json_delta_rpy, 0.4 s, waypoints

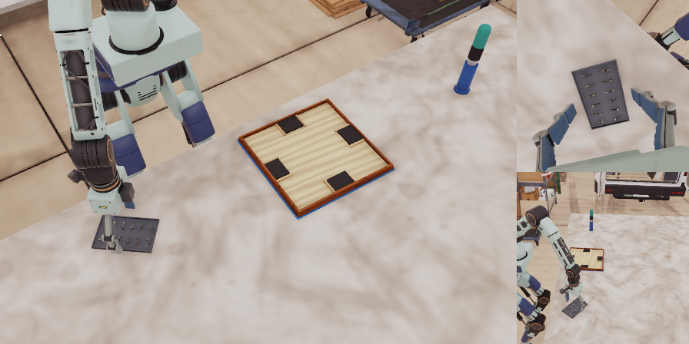R 441 -271 32, 0 1 -100, -78 63 1, 118. Base. Camera 1208 -375 1099, -53 34 -78, 56 83 -1

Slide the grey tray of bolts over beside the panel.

{"arm": {"position": {"x": 0.0, "y": 0.0, "z": -4.0}, "rotation": {"roll": -0.2, "pitch": 0.0, "yaw": -0.5}, "grip": 0.81}, "base": {"forward": 0.0, "left": -0.1, "turn_left": 0.0}}
